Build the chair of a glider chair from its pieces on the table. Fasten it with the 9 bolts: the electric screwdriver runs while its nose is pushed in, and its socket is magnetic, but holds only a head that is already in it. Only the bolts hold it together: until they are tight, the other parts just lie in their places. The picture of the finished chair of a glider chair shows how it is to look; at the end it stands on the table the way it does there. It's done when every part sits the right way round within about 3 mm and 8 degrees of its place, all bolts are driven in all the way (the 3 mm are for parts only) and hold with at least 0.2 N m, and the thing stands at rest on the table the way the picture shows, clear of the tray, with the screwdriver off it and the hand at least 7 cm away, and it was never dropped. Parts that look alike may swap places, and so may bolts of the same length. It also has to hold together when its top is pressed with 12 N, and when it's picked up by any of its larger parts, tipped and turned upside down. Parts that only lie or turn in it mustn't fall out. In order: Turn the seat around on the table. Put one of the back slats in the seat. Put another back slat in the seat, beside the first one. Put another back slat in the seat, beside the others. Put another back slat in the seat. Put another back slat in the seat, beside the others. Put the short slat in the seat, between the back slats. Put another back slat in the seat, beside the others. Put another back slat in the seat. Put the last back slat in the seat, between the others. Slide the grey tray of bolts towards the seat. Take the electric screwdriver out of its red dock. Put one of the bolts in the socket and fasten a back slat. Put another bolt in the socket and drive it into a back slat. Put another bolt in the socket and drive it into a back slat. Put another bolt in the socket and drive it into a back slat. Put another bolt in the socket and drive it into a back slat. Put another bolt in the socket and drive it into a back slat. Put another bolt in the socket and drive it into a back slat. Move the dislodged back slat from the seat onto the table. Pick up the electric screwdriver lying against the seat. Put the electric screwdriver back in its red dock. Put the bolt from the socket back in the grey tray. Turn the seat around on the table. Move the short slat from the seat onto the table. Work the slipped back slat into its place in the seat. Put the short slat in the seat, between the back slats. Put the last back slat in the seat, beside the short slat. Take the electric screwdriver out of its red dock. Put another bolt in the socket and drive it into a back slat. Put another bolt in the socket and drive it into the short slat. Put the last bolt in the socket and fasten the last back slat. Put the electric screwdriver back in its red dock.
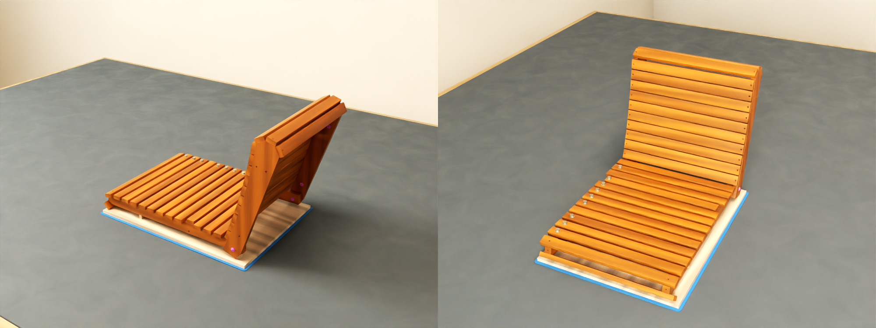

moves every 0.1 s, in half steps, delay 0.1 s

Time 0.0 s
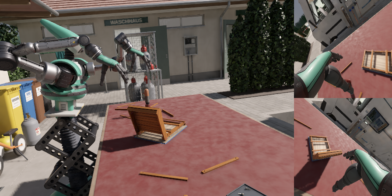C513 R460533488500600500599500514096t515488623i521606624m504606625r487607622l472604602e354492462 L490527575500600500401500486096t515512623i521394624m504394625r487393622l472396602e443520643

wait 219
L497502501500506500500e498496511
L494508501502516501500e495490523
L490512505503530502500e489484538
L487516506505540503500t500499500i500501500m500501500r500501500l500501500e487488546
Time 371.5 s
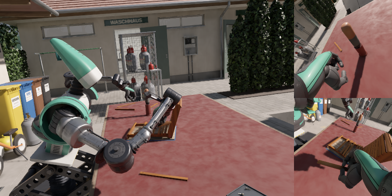C513 R502593481462593498493500600001t517534607i519556608m507544566r490541559l479540553e471586407 L465592622500600501432501426004t518467607i519440608m506456574r490460566l478461560e362537613

hold
hold
hold
hold
hold
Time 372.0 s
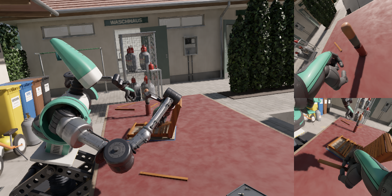C513 R502593481462593498493500600001t518534607i519556608m507544566r490541559l479540553e471587407 L465593622500600501432501426004t518467607i519440608m506456574r490460566l478461560e362537613

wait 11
Ri500497499
hold
Rt500504498
Ri501496498
Rt500503498
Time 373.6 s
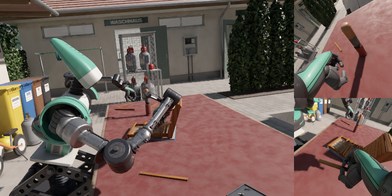C513 R502593481462593498493500600001t518534607i518556609m507544566r490541559l479540553e470587407 L465593622500600501432501426004t518467607i519440608m506456574r490460566l478461560e362537613

hold
hold
hold
hold
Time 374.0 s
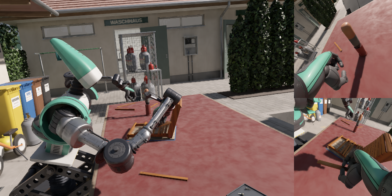C513 R502593481462593498493500600001t518534606i519556609m507544566r490541559l479540553e470587407 L465593622500600501432501426004t518467607i519440608m506456574r490460566l478461560e362537613

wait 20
Ri501496497
hold
hold
hold
Ri500496498
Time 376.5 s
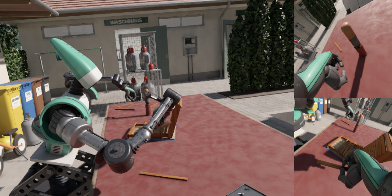C513 R502593481462593498493500600001t518534606i519556608m507544566r490541559l479540553e470587407 L465593622500600501432501426004t518467607i519440608m506456574r490460566l478461560e362537613

hold
hold
hold
hold
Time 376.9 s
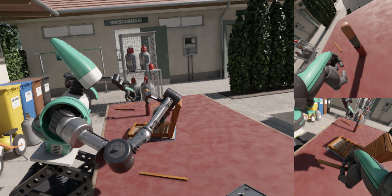C513 R502593481462593498493500600001t518534606i519556608m507544566r490541559l479540553e470587407 L465593622500600501432501426004t518467607i519440608m506456574r490460566l478461560e362537613

hold
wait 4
Re499476483
Re498452470
Re496440466
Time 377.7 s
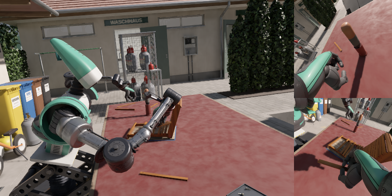C513 R502593481462593497493500600001t518534606i519556609m507544566r490541559l479540553e471582404 L465593622500600501432501426004t518467607i519440608m506456574r490460566l478461560e362538613

Re494440472
Re494442477
Re494444480
Re495444482
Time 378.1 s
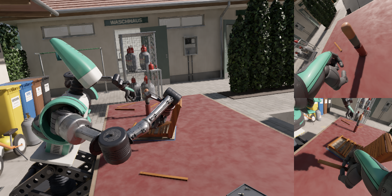C513 R502593481462593497493500600001t518534606i519556609m507544566r490541559l479540553e470573400 L465592622500600501432501426004t518467607i519440608m506456574r490460566l478461560e362537613

Re494446487
Re492446490
Re493446493
Re493446496
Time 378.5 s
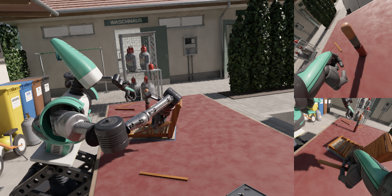C513 R502593481462593498493500600001t518534606i519556609m507544566r490541559l479540553e469562398 L465592622500600501432501426004t518467607i519440608m506456574r490460566l478461560e362537613

R500500500e493448500
Re492448502
Re492446505
Re494454506
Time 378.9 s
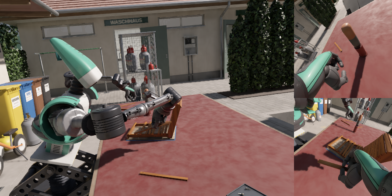C513 R502593481462593498493500600001t518534606i519556608m507544566r490541559l479540553e467551397 L465592622500600501433501426004t518467607i519440608m506456574r490460566l478461560e362537613

hold
hold
Ri501495497
hold
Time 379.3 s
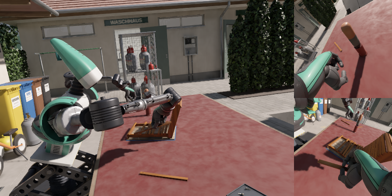C513 R501593481462593498493500600001t518534606i519556608m507544566r490541559l479540553e467545398 L465593622500600501432501426004t518467607i519440608m506456574r490460566l478461560e362537613

hold
hold
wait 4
R496496502500492500500
R488492507499482502500
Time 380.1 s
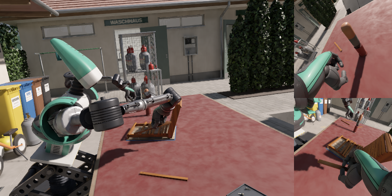C513 R501593481462593498493500600001t518534606i519556608m507544566r490541559l479540553e467546398 L465593622500600501432501426004t518467607i519440608m506456574r490460566l478461560e362537613

R481488511498472503500t499502499e517488528
R476486515497464505500
R473482516495458504500e529502540
R470484516495454504500t501503498i500497499 Le501504498
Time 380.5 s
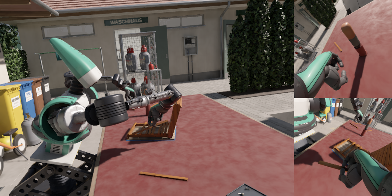C513 R498591483462592488473501596000t517535606i519552606m507544566r490541559l479540553e470544403 L465592622500600501432501426004t518467607i519440608m506456574r490460566l478461560e362537613

R473484516497456505500e526504544
R507498497501510498500t501502500e494498491 L502496501
Ri500499500 Le503506499
Rt500501500e488502478
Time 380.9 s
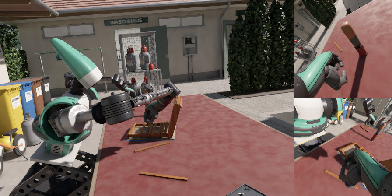C513 R496590484463591483463502593000t518537605i519551606m507544566r490541559l479540553e474545409 L465593623500600500432500426004t518467607i519440608m506456574r490460566l478461560e362537613

Rt500502500i500498500
L501498503
hold
Rt500502499i500498499
